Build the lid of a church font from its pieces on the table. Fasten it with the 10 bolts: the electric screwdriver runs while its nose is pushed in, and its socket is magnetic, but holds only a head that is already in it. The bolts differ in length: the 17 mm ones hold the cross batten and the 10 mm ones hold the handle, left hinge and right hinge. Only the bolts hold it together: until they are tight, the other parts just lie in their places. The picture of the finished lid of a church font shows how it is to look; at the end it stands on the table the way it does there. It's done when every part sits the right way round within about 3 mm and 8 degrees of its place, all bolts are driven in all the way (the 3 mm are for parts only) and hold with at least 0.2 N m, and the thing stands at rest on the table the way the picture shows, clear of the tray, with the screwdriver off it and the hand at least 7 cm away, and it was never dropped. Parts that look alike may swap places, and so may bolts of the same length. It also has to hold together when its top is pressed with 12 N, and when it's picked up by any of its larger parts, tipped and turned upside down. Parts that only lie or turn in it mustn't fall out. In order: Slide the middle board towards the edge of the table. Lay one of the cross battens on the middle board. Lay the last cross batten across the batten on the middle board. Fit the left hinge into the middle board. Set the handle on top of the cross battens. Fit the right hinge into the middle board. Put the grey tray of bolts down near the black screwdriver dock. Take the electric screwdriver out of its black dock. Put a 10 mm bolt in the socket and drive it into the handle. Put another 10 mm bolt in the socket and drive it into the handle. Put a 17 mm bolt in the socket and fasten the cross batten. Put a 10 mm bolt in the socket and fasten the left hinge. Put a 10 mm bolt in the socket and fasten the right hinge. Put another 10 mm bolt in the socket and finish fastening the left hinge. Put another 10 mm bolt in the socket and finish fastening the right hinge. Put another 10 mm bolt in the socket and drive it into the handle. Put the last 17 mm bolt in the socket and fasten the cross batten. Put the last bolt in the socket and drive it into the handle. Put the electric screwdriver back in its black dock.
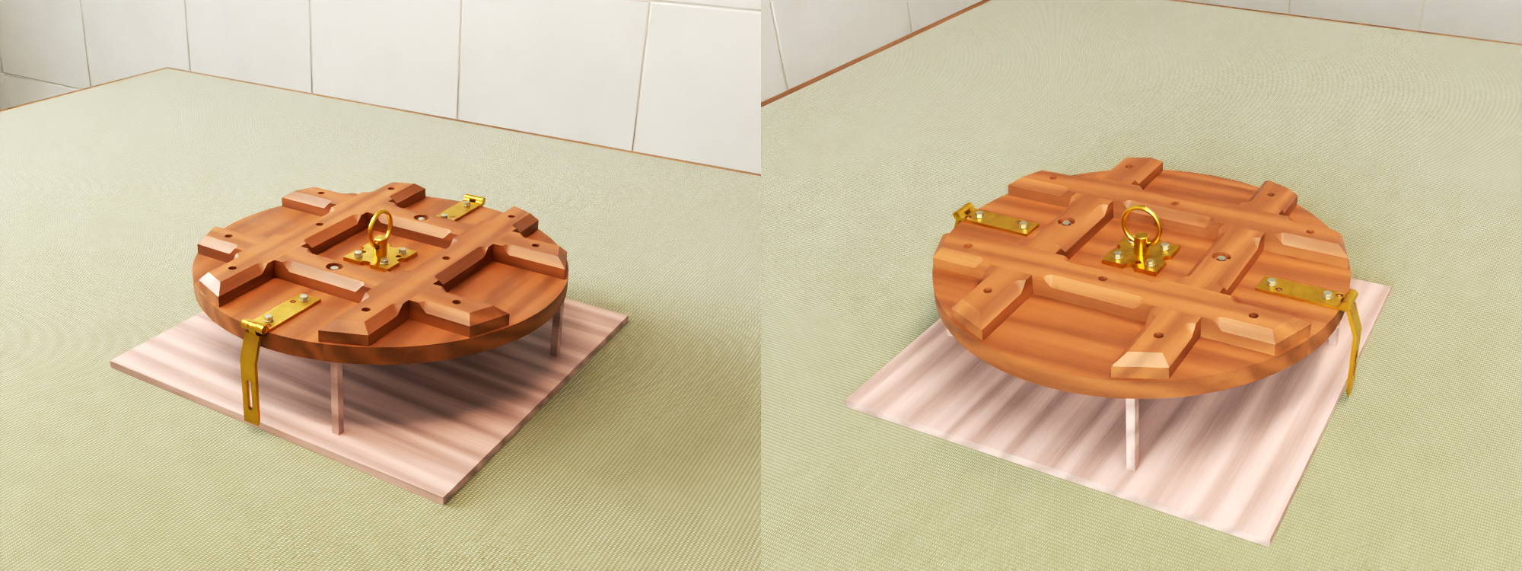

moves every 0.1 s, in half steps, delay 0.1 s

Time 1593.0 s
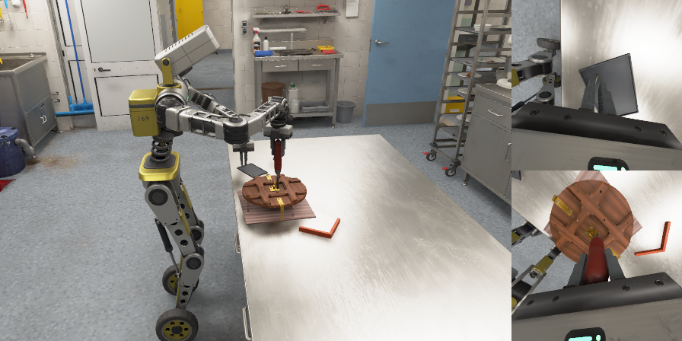C525 R520671657500600500592500461031e481622597 L480725754500600499600500507008e428654803

hold
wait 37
R500500500 L498504500
R498504500 L498512500502500500500
R498508500 L498518500
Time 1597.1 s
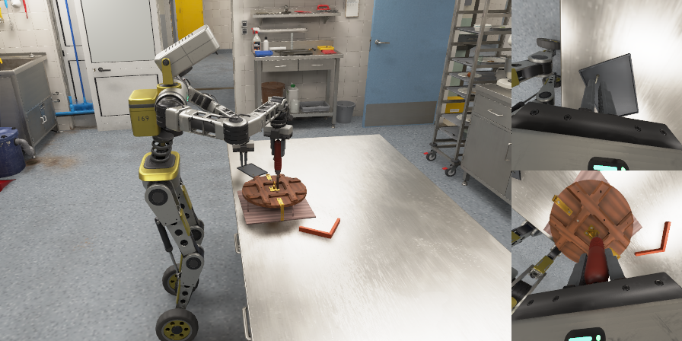C525 R520671657500600500592500461031e481622597 L480726754500600500600500507008e428654803

R500512500 L500520500500502500500
R500512500 L500518500500502500500
L500512500
L500508500
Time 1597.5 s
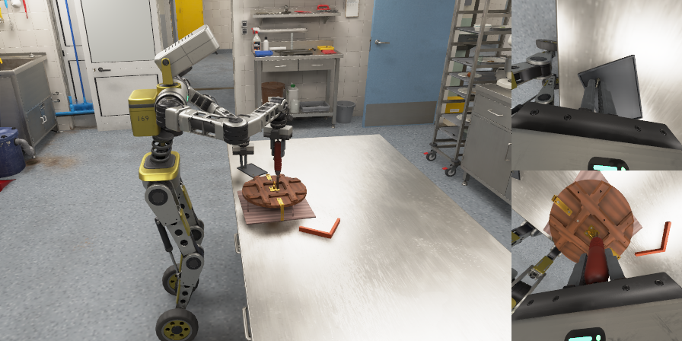C525 R520672658500600500592500461031e481622597 L479730754500600500600500506008e428656801

R500510500 L500506500
L500504498
L500502498500500500492
hold
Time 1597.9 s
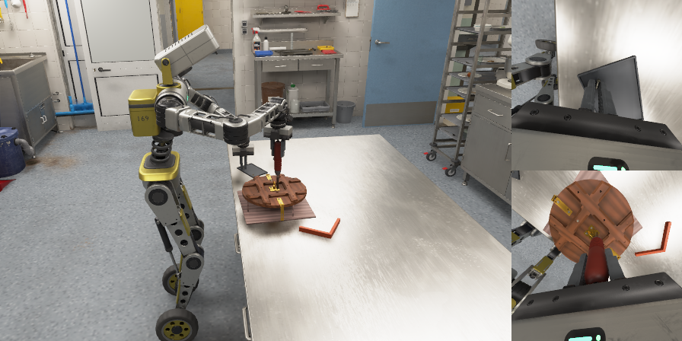C525 R520672658500600500592500461031e481623597 L479730754500600500600500507004e428656801

L500502500
L500498500
L500492500
L502474498500502500500
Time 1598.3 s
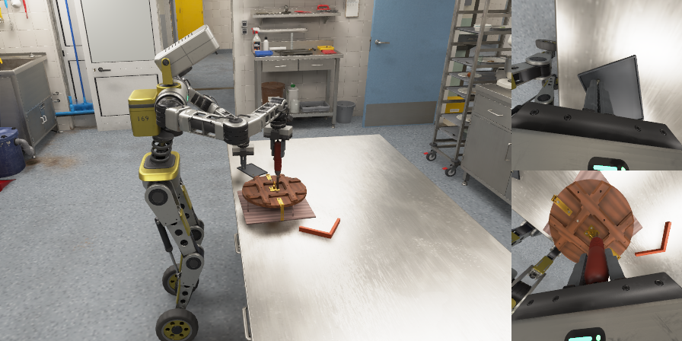C525 R520672658500600500592500461031e481623597 L479730754500600500600500507002e428656801

R500510500 L502458498498506500500
L508454491491522494500
L514462480481540491500
L518474469474556487500
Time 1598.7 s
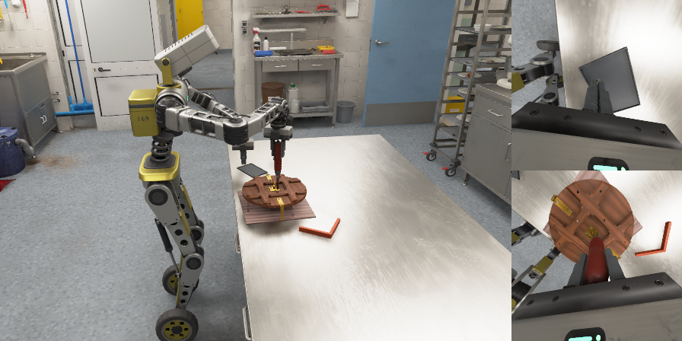C525 R520672658500600500592500461031e481623597 L480722752503600495600497495002e428653803

L521482461470566485500
L521488459467572480500
L521490459467572478500
R500510500 L519490459468570472500e500496502
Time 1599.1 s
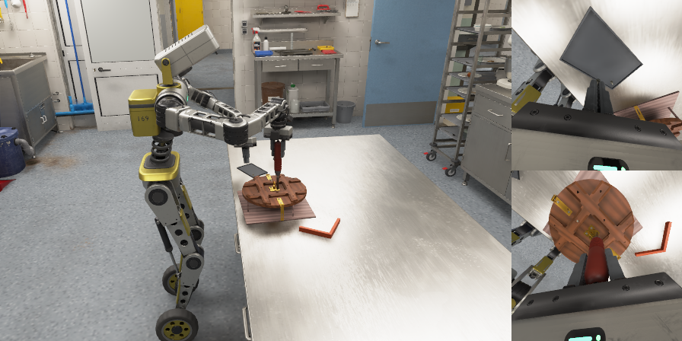C525 R520672658500600500592500461031e481623597 L484718744506595471584479451002e427651805

L522488457470568464500
L521486461471566458500
L521486459471564456500
L521486459472562454500
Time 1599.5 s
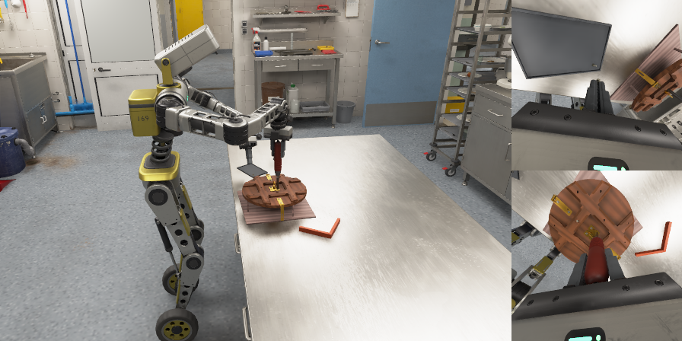C525 R520672658500600500592500461031e481623597 L489715735510584446542448426002e426651805

L521486461472558450500
L521484461471554444500
L519484463472550438500
L519484463473546436500
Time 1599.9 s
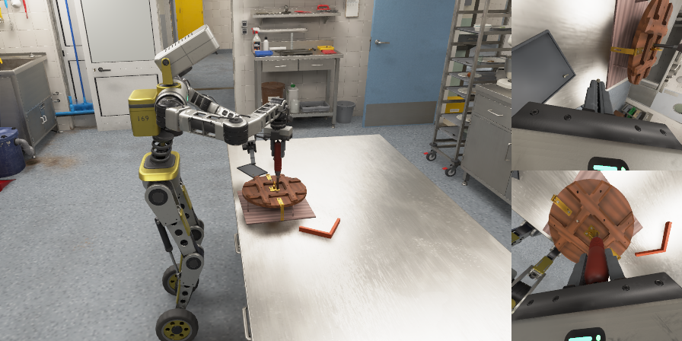C525 R520672658500600500592500461031e481623597 L493712727512566426487427433002e426656802

L521482463473544434500
R500510500 L520482465473540432500
L518484465474534430500
L518484465474528426500
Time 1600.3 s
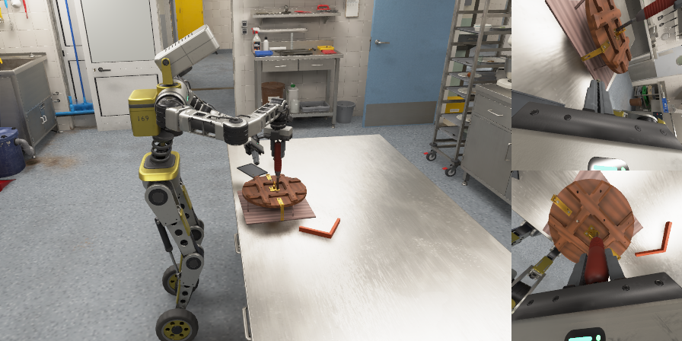C525 R520673658500600500592500461031e481623597 L498708719513543411435436459002e426665795

L518484465475522422500
L518484467477518425500
L518484469476516429500
L515486474482514442500
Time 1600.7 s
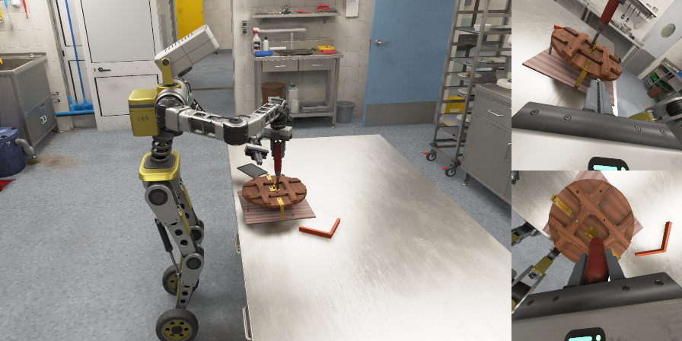C525 R520673658500600500592500461031e481623597 L501704712515517403405476481002e425675784

L509492481487508461500
L506496491494504479500
hold
hold
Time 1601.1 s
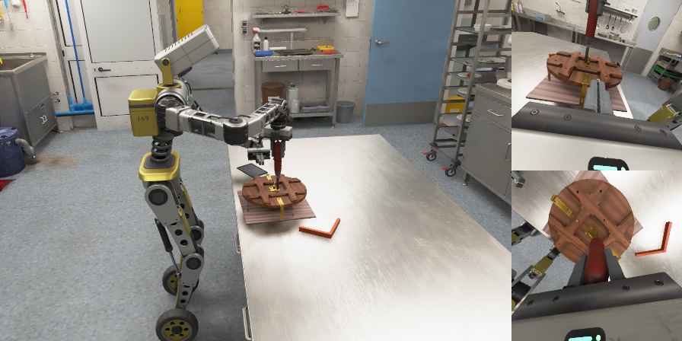C525 R520673658500600500592500461031e481623597 L503703708513505401401500487002e429679776

hold
L500500500
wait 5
R500506500
R500502500
R500494500
